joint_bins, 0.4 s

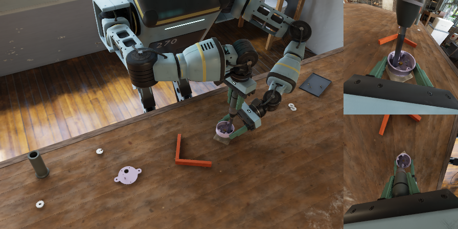R joints 124 8 -86 82 94 -94 -25, 511 24 957, -1 2 -100, -98 -17 0, 30. L joints 103 39 -107 93 -10 29 -108, 497 25 803, 0 -94 -34, -100 0 0, 68. Torso joints 372. Base. Camera 1136 -537 1727, -62 31 -72, 44 90 1

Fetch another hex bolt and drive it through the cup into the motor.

128 128 128 128 128 128 128 0 128 128 128 128 128 128 128 143 128 128 128 128
